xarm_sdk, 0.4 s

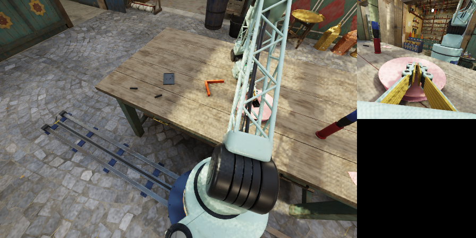R 303 -496 55, -89 42 -18, 43 90 -1, 5. Base. Camera 41 174 663, 48 -29 -83, -51 -86 0
arm.set_servo_cartesian([302.7, -495.6, 54.6, -178.0, -79.7, 152.4])
arm.set_gripper_position(24)
base.move(0.0, 0.0, 0.0)

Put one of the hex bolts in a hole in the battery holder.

arm.set_servo_cartesian([303.7, -498.0, 53.4, -178.1, -79.3, 152.5])
arm.set_gripper_position(1)
